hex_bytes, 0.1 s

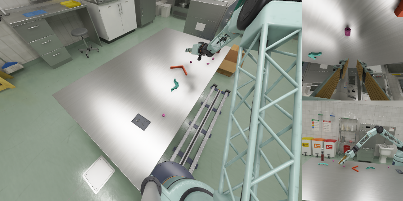R 396 575 1021, -15 51 85, -99 -13 -9, 36. Base. Head 38 56. Camera 666, 0 83 56, 100 0 0

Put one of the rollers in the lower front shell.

8507D386883480A7ADCBA800800800800800
